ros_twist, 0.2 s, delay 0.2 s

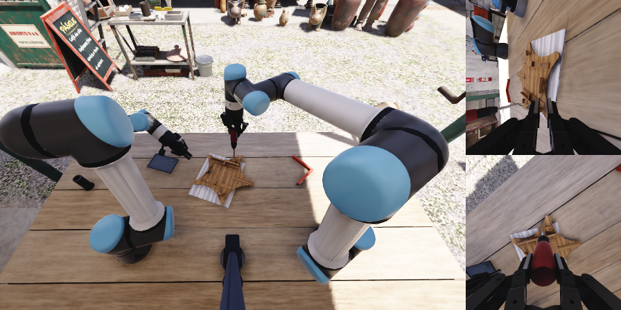R 486 -11 247, -2 1 -100, -57 -82 1, 34. L 459 230 103, -39 -71 -58, 10 60 -80, 10. Camera -87 -1 855, 59 0 -81, -1 -100 0

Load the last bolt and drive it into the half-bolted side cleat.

right_twist: {linear: {x: 0.000, y: 0.000, z: 0.000}, angular: {x: 0.00, y: 0.00, z: 0.00}}
right_gripper: {position: 0.000}
left_twist: {linear: {x: 0.008, y: 0.045, z: -0.007}, angular: {x: -0.07, y: -0.61, z: -0.38}}
left_gripper: {position: 0.010}
